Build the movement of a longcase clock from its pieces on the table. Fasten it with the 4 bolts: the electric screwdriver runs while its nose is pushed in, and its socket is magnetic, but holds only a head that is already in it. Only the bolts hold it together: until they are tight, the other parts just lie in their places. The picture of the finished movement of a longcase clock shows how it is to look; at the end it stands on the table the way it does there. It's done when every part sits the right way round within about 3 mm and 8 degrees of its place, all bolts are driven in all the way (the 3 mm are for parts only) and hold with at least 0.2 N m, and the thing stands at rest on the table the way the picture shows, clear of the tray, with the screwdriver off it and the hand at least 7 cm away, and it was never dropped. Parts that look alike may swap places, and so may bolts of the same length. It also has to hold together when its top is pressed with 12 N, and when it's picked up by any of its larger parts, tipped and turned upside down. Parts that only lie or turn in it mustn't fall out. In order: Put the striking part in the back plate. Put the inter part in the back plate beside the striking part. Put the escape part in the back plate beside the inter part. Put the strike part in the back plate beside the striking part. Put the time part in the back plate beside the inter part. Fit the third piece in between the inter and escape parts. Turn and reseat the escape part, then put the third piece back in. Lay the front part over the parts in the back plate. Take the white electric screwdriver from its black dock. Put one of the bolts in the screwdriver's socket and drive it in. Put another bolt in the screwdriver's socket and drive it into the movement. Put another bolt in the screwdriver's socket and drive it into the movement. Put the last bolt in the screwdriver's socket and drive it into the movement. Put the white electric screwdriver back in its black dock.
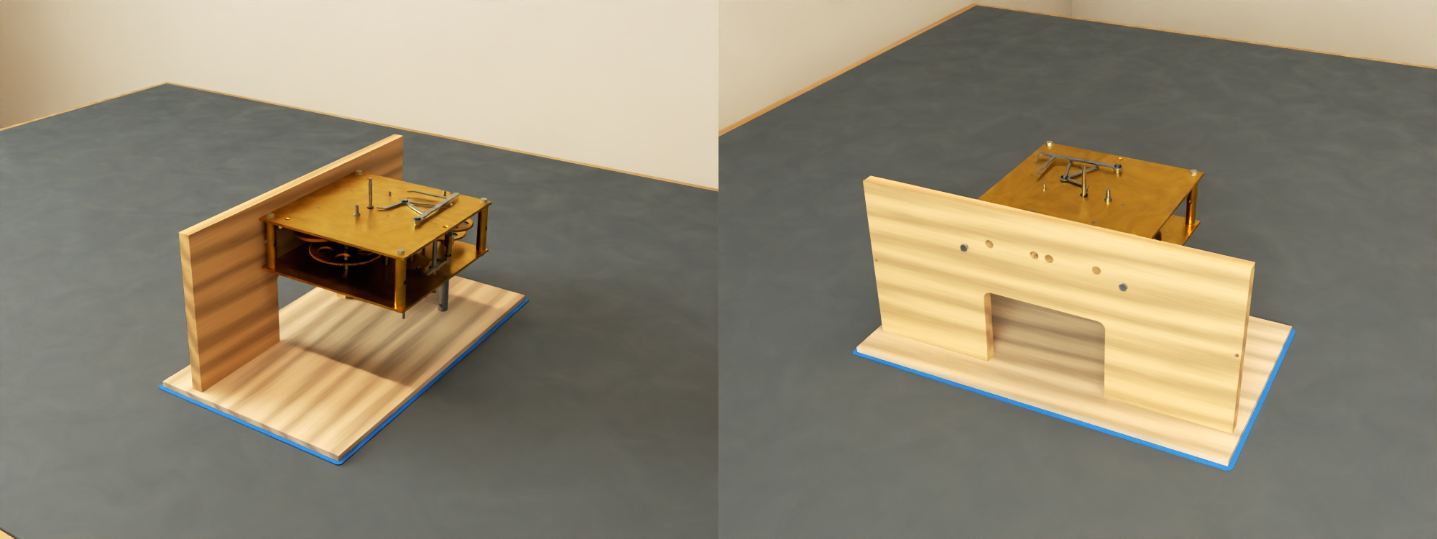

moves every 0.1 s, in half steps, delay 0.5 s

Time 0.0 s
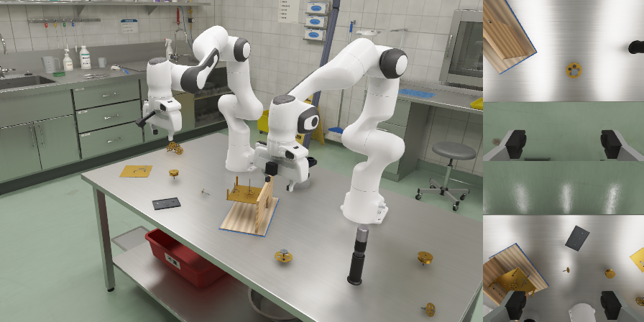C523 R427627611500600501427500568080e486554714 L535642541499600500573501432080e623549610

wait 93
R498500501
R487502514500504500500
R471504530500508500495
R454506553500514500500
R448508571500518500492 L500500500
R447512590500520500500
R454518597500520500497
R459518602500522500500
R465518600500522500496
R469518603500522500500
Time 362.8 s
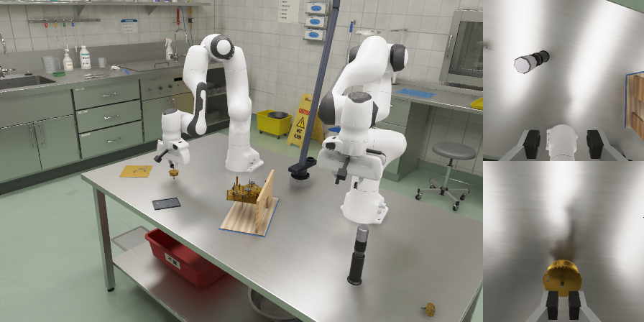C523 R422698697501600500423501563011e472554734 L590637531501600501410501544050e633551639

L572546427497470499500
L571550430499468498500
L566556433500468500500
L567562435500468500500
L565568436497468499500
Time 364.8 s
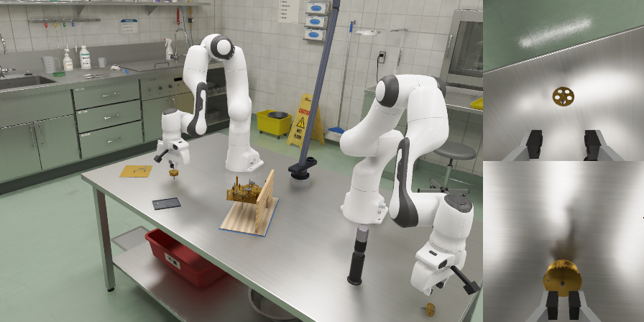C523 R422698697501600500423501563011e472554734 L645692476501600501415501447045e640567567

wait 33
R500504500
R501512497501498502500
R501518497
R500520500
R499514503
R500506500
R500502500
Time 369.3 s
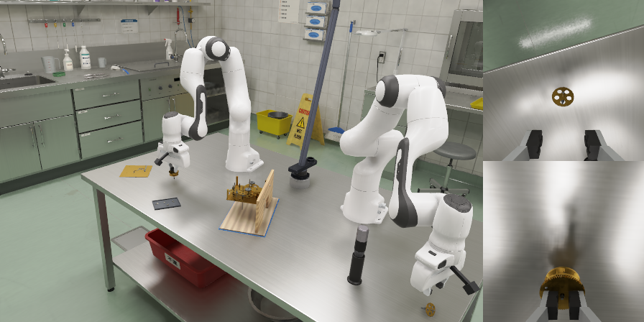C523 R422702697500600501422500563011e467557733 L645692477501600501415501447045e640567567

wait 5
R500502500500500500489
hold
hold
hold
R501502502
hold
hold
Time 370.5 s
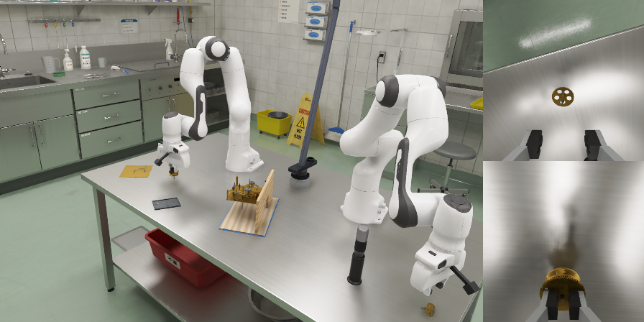C523 R422702697500600500422500563011e467557733 L645692477501600501415501447045e640567567

hold
hold
hold
hold
hold
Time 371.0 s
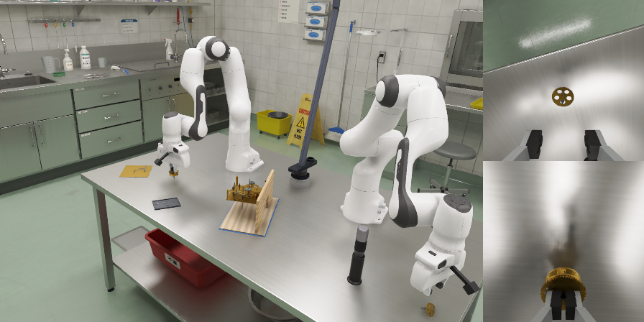C523 R422702697500600500422500563004e467557733 L645692477501600501415501447045e640567567

hold
Re508498482
hold
R502500499
L500500500
R500500500
hold
L500500500
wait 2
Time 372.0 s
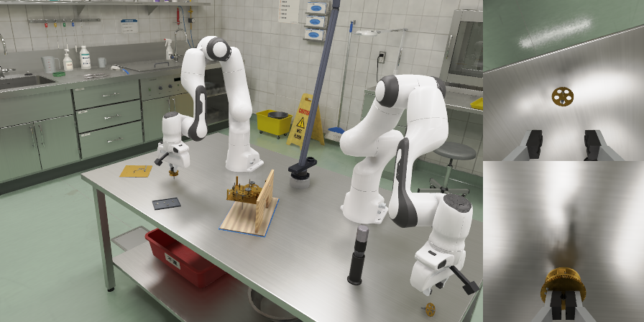C523 R422702697500600500422500563004e468556731 L645692477501600501415501447045e640567567

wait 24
R500494500
R500480500
R502460496501498502500
R507438492501494502500
R521428481500486500500
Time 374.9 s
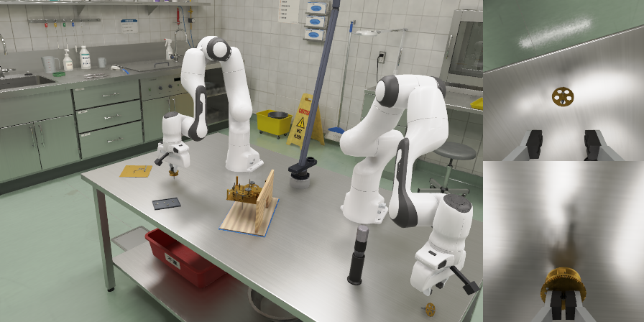C523 R422702697500600500422500563004e468556731 L645692477501600501415501447045e640567567

R543426466500472500500 L500500500
R564434455502462499500
R574444449502458499500
R581454445500458500500
R582458442500458500500
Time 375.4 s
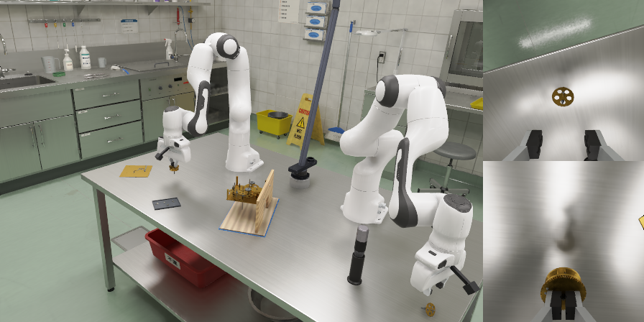C523 R423693696499600500420499560004e478553731 L645692477501600501415501447045e640567567

R581460440499458498500
R580462439499458498500
R583464439499458498500
R585468438500458500500e542510534
R586472437500458500500
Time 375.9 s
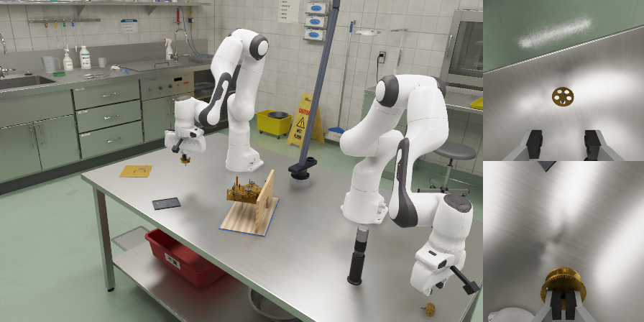C523 R441678684499600500405499530004e509549731 L645692477501600501415501447045e640567567

R585474436499458498500
R585474436499458498500
R586478437499458498500
R588480436499456498500e496498505
R588482436499456498500
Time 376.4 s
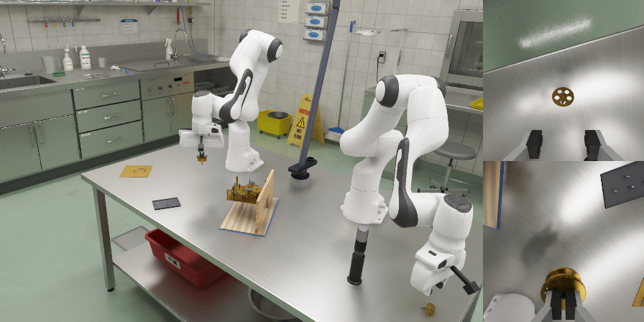C523 R462669668499600500400499492004e525551741 L645692477501600501415501447045e640567567

R589484434498458501500
R591486433498458501500
R589486434500458500500
R586484433499458498500
R584486434497458499500
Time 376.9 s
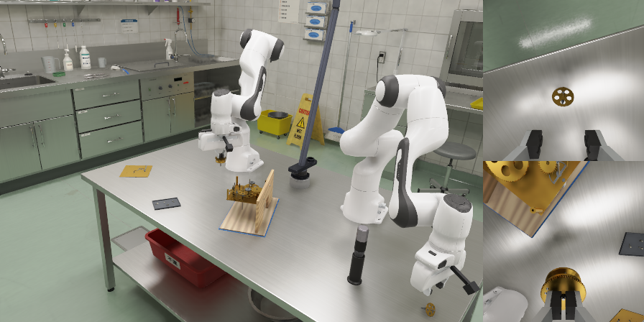C523 R484664652499600499411499455004e527552745 L645692477501600501415501447045e640567567

R587492435497458499500
R582502442500462500500
R572514448500466500500
R550526463497476499500
R524538482
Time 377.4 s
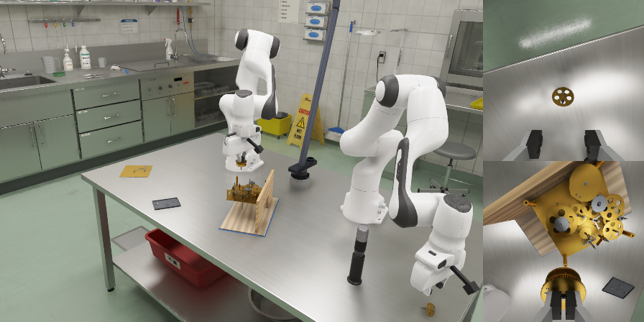C523 R507660635499600498434498425004e521550739 L645692477501600501415501447045e640567567

R506534494499496498500
R499520498
hold
hold
hold
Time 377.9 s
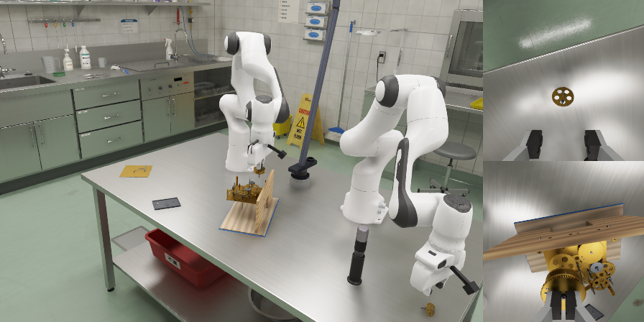C523 R524663623499600498459497409004e509550724 L645692477501600501415501447045e640567567

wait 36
R501500502
R501510502501502502500
R503522501502502503500
R502528499502502503500
R503526498499500503500
R502524499e473510476
R502520499
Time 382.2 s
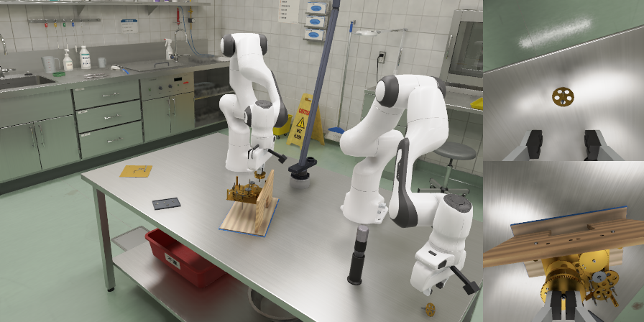C523 R524667623499600498459498409004e505551720 L645692477501600501415501447045e640567567

R499518498501500502500
R502518499
R500518500
R500516500
hold
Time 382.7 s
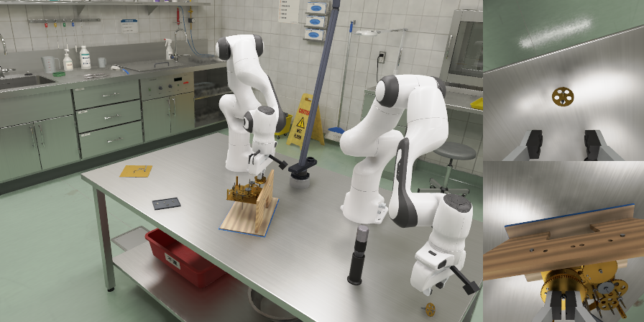C523 R525674622497600498459497409004e499553713 L645692477501600501415501447045e640567567

hold
hold
hold
R500500500
hold
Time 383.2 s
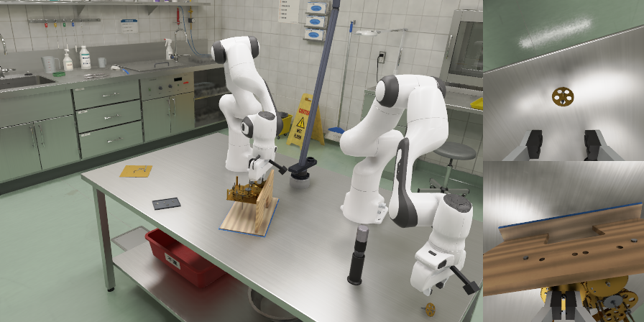C523 R525679622496600498459497409004e495555709 L645692477501600501415501447045e640567567

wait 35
R502500499501500502500
R502500499502500503500
hold
R502502499
hold
R500502500
hold
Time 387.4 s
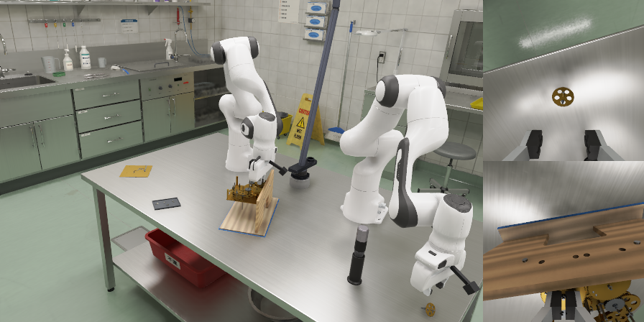C523 R525679622495600499458497409004e495555708 L645692477501600501415501447045e640567567

hold
R500500500
R500502500
hold
hold
hold
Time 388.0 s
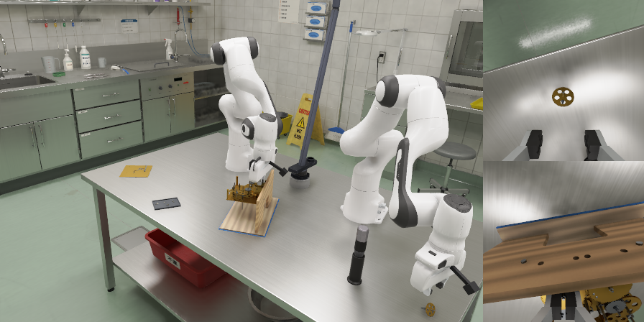C523 R525680622494600499459497409004e494556707 L645692477501600501415501447045e640567567

hold
hold
hold
R500500500
hold
hold
hold
Re517498502
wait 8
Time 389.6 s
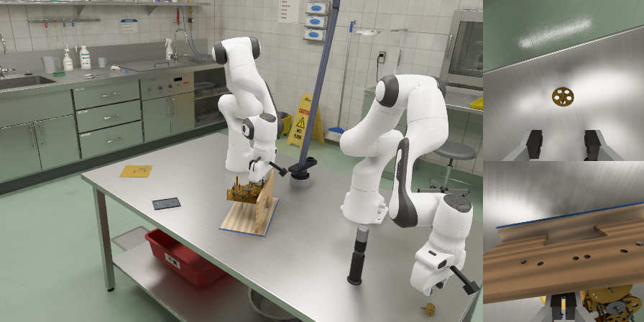C523 R525680622494600499459497409004e496556707 L645692477501600501415501447045e640567567

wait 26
R500496500499502503500
hold
R500498500499500503500
R500502500
hold
hold
R500500500
R500502500
hold
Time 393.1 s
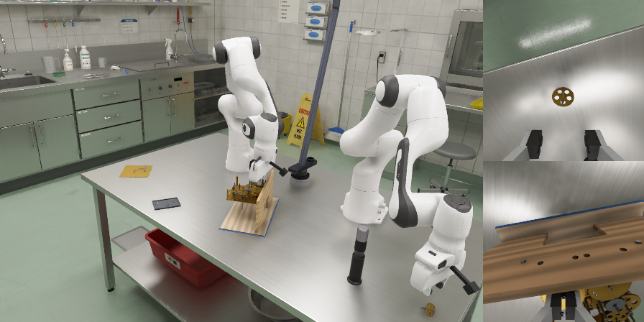C523 R525680622493600499458496409004e497555708 L645692477501600501415501447045e640567567

R500500500498500501500
R500500500497500499500
R500500500499500498500
R500502500502500496500
R500502500503500498500
R500500500503500501500
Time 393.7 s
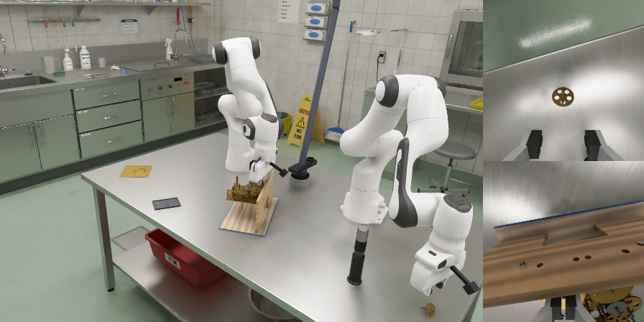C523 R525680622492600499458496409004e496556707 L645692477501600501415501447045e640567567

R500500500502500503500
R500500500500500504500
R500500500498500505500
R500500500497500502500
R500500500495500498500
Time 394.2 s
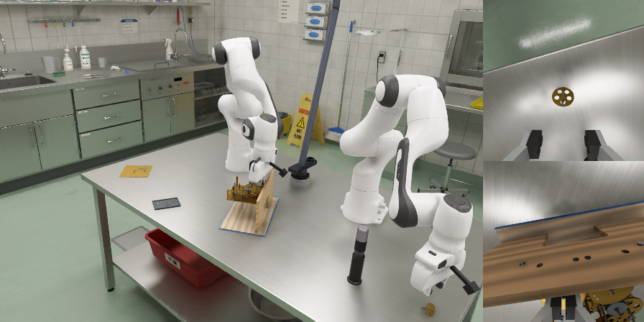C523 R525680622494600499458497409004e496556707 L645692477501600501415501447045e640567567

R500500500495500496500
R500500500500500496500
R500500500503500498500
hold
R500502500501500502500
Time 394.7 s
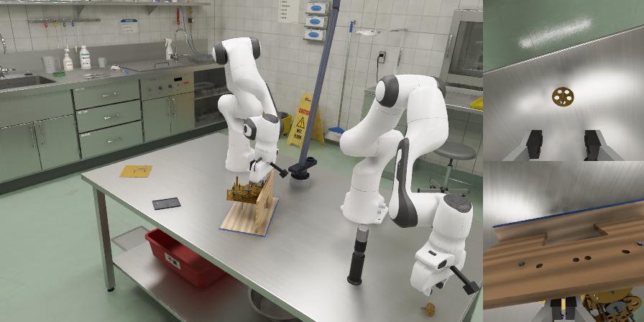C523 R525680622491600499458495409004e497556707 L645692477501600501415501447045e640567567

hold
hold
hold
hold
hold
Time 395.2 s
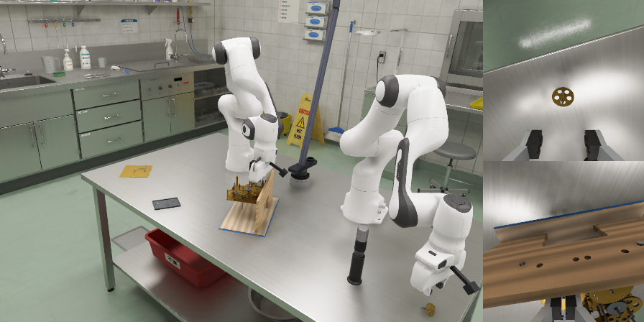C523 R525680622493600498458496409004e496556707 L645692477501600501415501447045e640567567

Re516498500
hold
hold
hold
hold
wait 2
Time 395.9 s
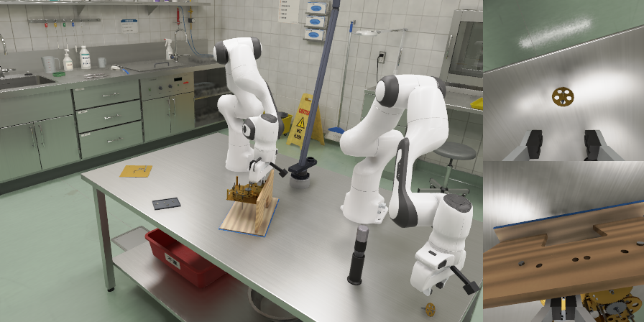C523 R525680622492600499458496409004e498556707 L645692477501600501415501447045e640567567

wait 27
R500500500501500497500
R498498501500502496500
R498498501499502494500
R498498501499502494500
R498500501500502496500
hold
hold
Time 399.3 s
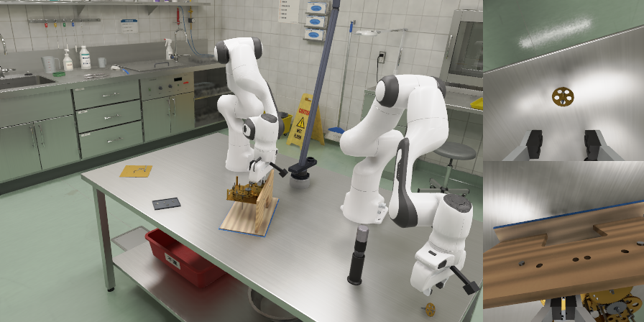C523 R525680622493600499458496409004e498555707 L645692477501600501415501447045e640567567

hold
hold
hold
hold
hold
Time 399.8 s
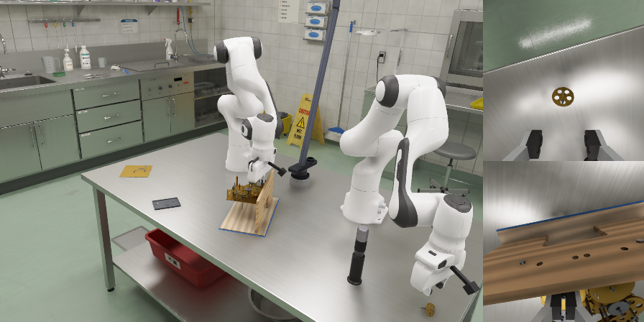C523 R525680622497600498456497410004e498555708 L645692477501600501415501447045e640567567

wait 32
R500500500501500497500
R500500500502500496500
R500500500502500496500
R500500500502500499514
R500500500502500499505
hold
hold
hold
hold
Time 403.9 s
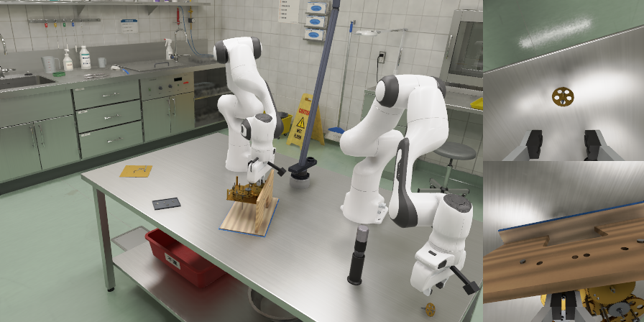C523 R525680622499600499456499410004e498555708 L645692477501600501415501447045e640567567

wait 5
R500496500
R501488502
R500476500
R500464500
R500460500
R502462499
R499472498500500500540
